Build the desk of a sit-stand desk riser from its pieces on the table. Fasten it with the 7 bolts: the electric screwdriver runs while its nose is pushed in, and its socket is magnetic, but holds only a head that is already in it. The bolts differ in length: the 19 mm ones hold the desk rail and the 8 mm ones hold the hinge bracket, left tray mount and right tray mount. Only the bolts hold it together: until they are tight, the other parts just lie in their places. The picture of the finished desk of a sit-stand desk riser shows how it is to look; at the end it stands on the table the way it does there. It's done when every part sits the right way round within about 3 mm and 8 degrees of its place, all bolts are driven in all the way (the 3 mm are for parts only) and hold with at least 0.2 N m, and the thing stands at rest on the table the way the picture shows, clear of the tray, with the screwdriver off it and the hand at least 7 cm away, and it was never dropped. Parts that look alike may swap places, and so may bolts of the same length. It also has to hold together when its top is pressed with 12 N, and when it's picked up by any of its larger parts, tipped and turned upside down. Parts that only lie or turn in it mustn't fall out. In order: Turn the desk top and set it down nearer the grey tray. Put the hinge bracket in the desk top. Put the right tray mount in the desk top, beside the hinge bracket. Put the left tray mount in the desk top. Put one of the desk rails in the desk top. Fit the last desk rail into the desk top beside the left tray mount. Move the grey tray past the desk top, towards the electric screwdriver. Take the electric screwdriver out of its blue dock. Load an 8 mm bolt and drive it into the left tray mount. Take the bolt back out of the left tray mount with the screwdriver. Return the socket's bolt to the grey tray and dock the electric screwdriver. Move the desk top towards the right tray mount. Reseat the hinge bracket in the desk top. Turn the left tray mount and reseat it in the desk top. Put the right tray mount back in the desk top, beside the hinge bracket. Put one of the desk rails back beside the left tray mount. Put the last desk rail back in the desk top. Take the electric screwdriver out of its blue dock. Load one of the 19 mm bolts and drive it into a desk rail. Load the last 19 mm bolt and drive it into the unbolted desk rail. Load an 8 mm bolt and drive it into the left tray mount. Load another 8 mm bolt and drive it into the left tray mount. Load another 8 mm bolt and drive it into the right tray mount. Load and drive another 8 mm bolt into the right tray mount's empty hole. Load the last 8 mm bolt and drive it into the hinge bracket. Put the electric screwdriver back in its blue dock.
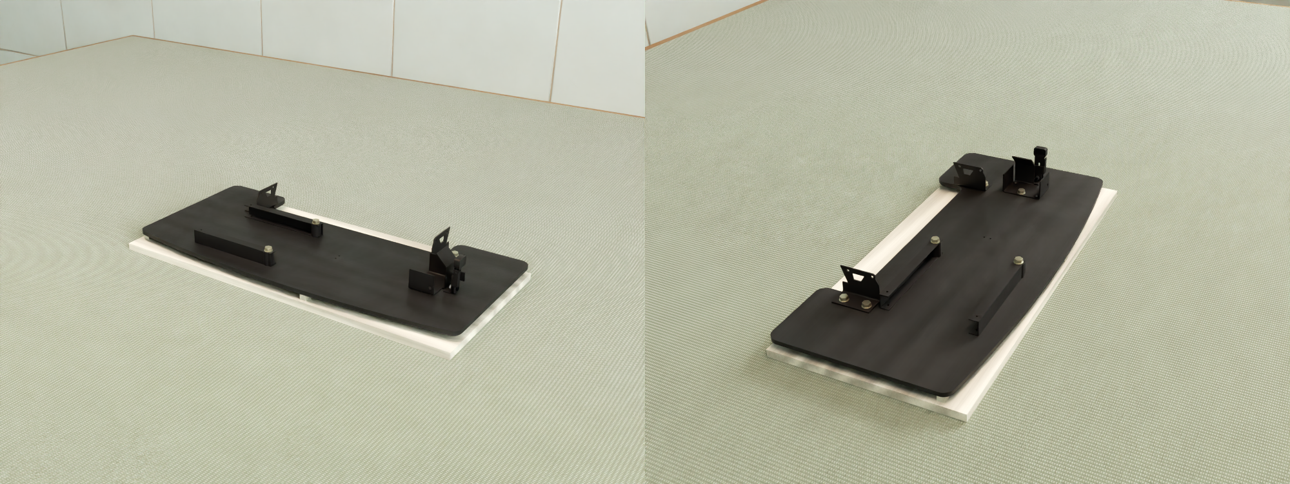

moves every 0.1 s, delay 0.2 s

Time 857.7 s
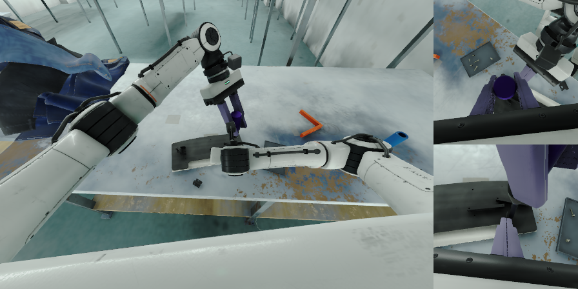C554 R514628331506582557599500490000e585575296 L519594332539585466432502427037e448552297 E494554

hold
hold
L500502499500502504500
hold
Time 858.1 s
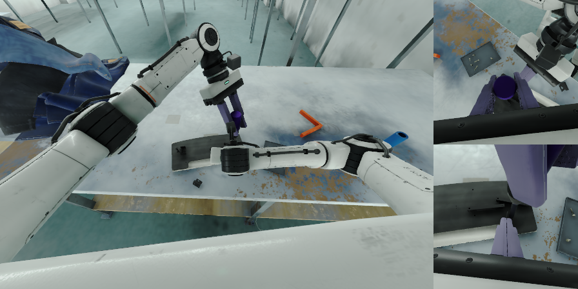C554 R514628331506582557599500489000e585575296 L519594332540585466433502426037e448553297 E494554

hold
L499502499
hold
hold
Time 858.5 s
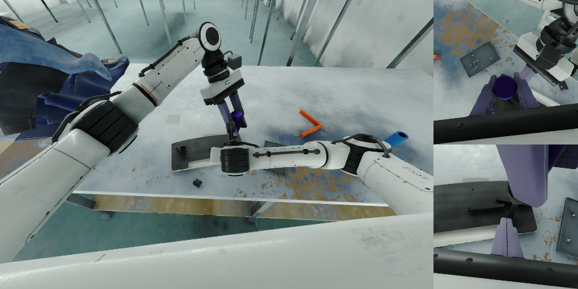C554 R514628331506582557599500489000e585575296 L519594332539585465431502427037e448552297 E494554

hold
hold
hold
hold
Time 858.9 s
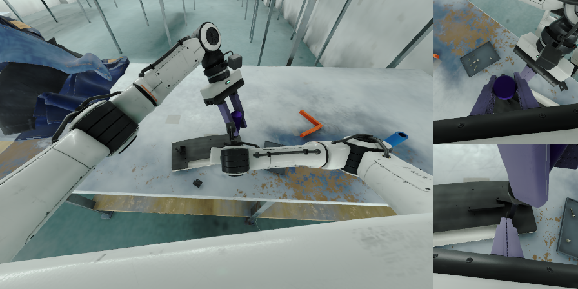C554 R514628331506582557599500490000e585575296 L519594332539585465432501427037e448552297 E494554

hold
hold
hold
hold
